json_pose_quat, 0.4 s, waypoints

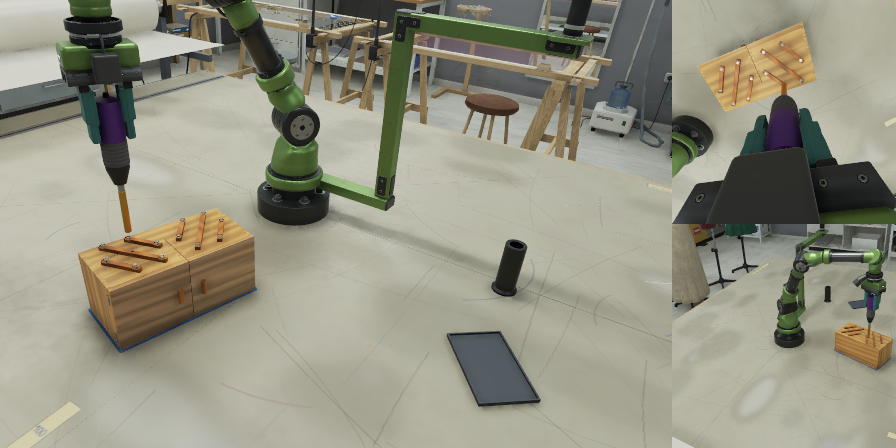R 438 -18 1072, 1 2 -100, 91 -42 0, 37. Camera 879 607 1348, -75 -42 -51, -52 85 6
{"arm": {"position": [0.438, -0.018, 1.072], "rotation": [0.006, -0.844, -0.536, -0.010], "gripper": 0.037}}

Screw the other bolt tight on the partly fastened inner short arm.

{"arm": {"position": [0.436, -0.022, 1.071], "gripper": 0.027}}
